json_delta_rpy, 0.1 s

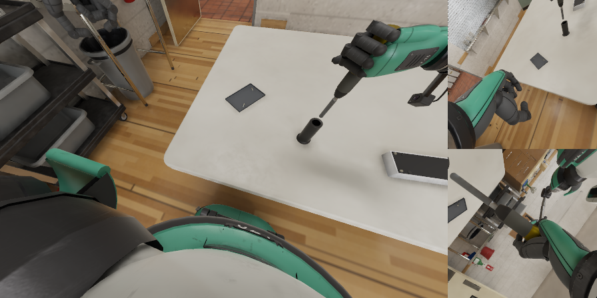R 528 -92 291, 64 76 -7, -77 64 -9, 0, tips 35 60 104, 20 34 71, 6 35 72, -9 31 67, -21 31 65. L 406 410 315, 0 0 -100, -76 65 0, 16, tips 17 -25 106, 17 -68 108, 6 -43 74, -10 -41 66, -21 -40 59. Base. Head 19 54. Camera 136 23 481, 42 19 -89, 32 -95 -5

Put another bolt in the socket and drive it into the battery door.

{"right": {"position": {"x": -0.3, "y": -0.2, "z": 2.2}}}
